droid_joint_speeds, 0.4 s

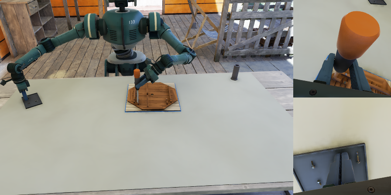R joints 26 70 -24 64 -108 85 -141, 396 -624 15, 0 0 -100, -83 -56 0, 2. L joints 51 40 -46 95 -83 66 -43, 513 85 155, 13 -79 -60, -98 -17 1, 29. Torso joints 332. Base. Camera 1610 95 793, -83 3 -55, 5 100 -1

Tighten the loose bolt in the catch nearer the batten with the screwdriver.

[0.00, 0.00, 0.00, 0.00, 0.00, 0.00, 0.00, 1.00, 0.00, 0.00, 0.00, 0.00, 0.00, 0.00, 0.00, 1.00, 0.000, 0.000, 0.000, 0.000]
